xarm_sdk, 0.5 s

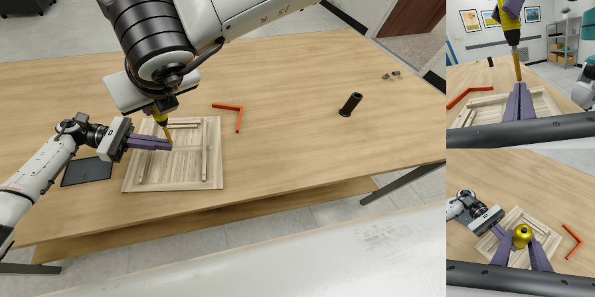R 484 67 255, 58 22 -78, 36 -93 0, 32. L 482 76 109, -25 -96 -15, -97 26 0, 2. Base. Head -12 55. Camera 141 -15 541, 56 -12 -82, -21 -98 0
right.set_servo_cartesian([483.6, 66.9, 254.6, 180.0, -38.3, 21.1])
right.set_gripper_position(215)
left.set_servo_cartesian([482.1, 75.9, 108.6, 178.9, -81.1, -103.7])
left.set_gripper_position(11)
base.move(0.0, 0.0, 0.0)
head.move(-12.0, 54.9)

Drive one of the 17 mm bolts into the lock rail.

right.set_servo_cartesian([482.7, 67.5, 255.1, 180.2, -38.1, 52.6])
right.set_gripper_position(0)
left.set_servo_cartesian([481.9, 75.5, 109.5, 178.8, -81.3, -103.7])
left.set_gripper_position(0)
